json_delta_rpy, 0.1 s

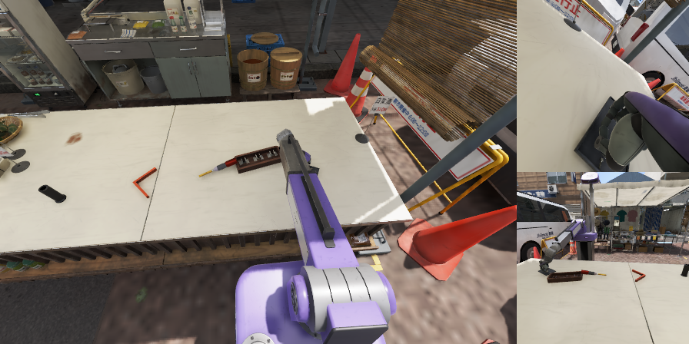R 693 -133 770, 0 1 -100, -34 -94 -1, 0, tips 18 43 103, 20 54 103, 7 32 71, -8 29 64, -17 31 57. Base. Head -5 54. Camera 29 164 1653, 58 -5 -81, -9 -100 0

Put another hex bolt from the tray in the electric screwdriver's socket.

{"arm": {"position": {"x": -1.5, "y": 2.0, "z": 1.8}, "grip": 0.01}}
